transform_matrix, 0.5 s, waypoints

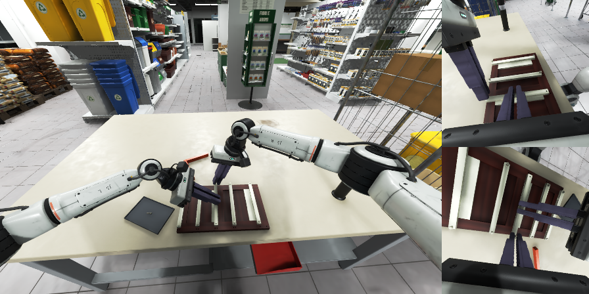R 550 -16 48, 0 34 -94, -8 94 34, 6. L 471 -10 38, -2 -75 -66, -100 2 0, 7. Base. Head -4 38. Camera 155 -6 531, 79 -5 -61, -7 -100 0
right matrix: -0.997 -0.083 0.003 0.550 -0.077 0.938 0.338 -0.016 -0.031 0.337 -0.941 0.048; gripper: 0.006
left matrix: -0.015 -1.000 -0.015 0.471 -0.655 0.021 -0.755 -0.010 0.755 -0.002 -0.656 0.038; gripper: 0.007
base: 0.000 0.000 0.000
head: -0.068 0.662

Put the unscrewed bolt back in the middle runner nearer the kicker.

right matrix: -0.997 -0.083 0.003 0.551 -0.077 0.938 0.338 -0.017 -0.031 0.337 -0.941 0.041; gripper: 0.000
left matrix: -0.014 -1.000 -0.020 0.470 -0.665 0.024 -0.747 -0.009 0.747 0.003 -0.665 0.032; gripper: 0.009
